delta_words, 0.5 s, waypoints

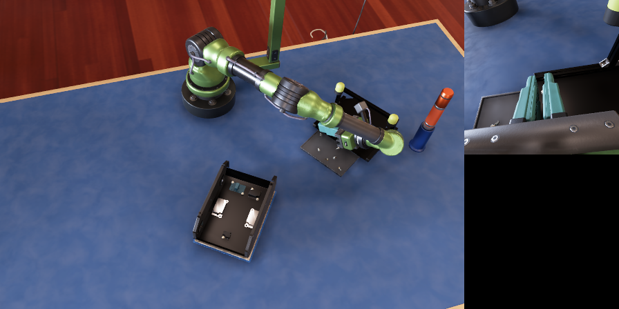R 277 1059 843, -66 44 61, 68 0 73, 11. Camera 1086, 0 82 57, 100 0 0

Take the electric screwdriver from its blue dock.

R up 23 open 9
